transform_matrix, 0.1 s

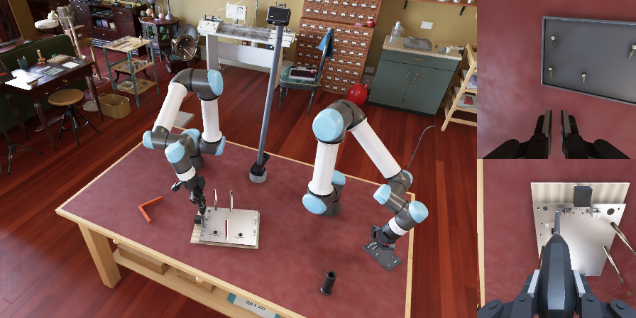R 510 -78 232, -11 32 -94, -94 -34 -1, 32. L 281 679 82, -1 -32 -95, 47 83 -29, 10. Camera 1371 488 1252, -72 -33 -61, -42 91 2
right matrix: 0.320 -0.941 -0.109 0.510 -0.885 -0.338 0.319 -0.078 -0.338 -0.006 -0.941 0.232; gripper: 0.032
left matrix: -0.881 0.472 -0.014 0.281 0.451 0.832 -0.322 0.679 -0.141 -0.290 -0.947 0.082; gripper: 0.010

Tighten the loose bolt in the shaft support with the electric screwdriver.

right matrix: 0.320 -0.941 -0.109 0.510 -0.885 -0.338 0.319 -0.078 -0.338 -0.006 -0.941 0.234; gripper: 0.022
left matrix: -0.833 0.553 0.001 0.275 0.542 0.817 -0.197 0.710 -0.110 -0.164 -0.980 0.073; gripper: 0.009
